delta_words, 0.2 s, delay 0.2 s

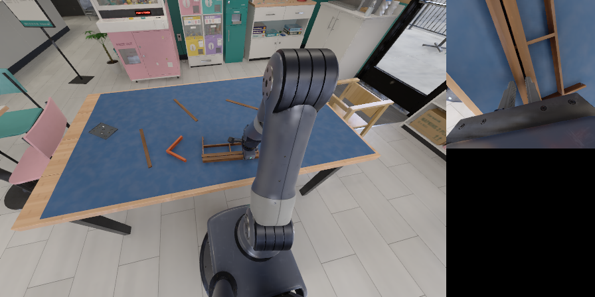R 114 652 444, -3 98 21, -9 -21 97, 23. Base. Camera 687, 0 80 60, 100 0 0

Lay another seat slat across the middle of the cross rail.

R up 28 near 2 tipnear 6 tipright 1
